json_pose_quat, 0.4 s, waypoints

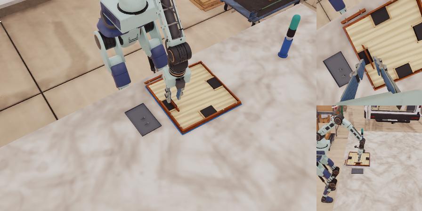R 513 -100 72, -14 4 -99, 24 97 1, 34. Base. Camera 1214 -636 1099, -53 34 -78, 56 83 -1
{"arm": {"position": [0.513, -0.100, 0.072], "rotation": [0.071, -0.121, -0.990, -0.012], "gripper": 0.034}, "base": [0.000, 0.000, 0.000]}

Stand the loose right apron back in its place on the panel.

{"arm": {"position": [0.500, -0.098, 0.054], "rotation": [0.000, -0.028, -1.000, -0.001]}}
